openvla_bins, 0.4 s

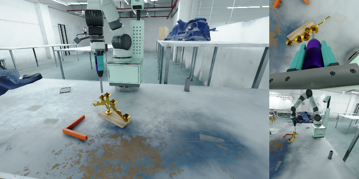R -180 -114 666, 0 93 36, -49 -31 81, 36. Camera 401, 0 -93 -36

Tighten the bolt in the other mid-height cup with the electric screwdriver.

140 109 109 128 127 127 70
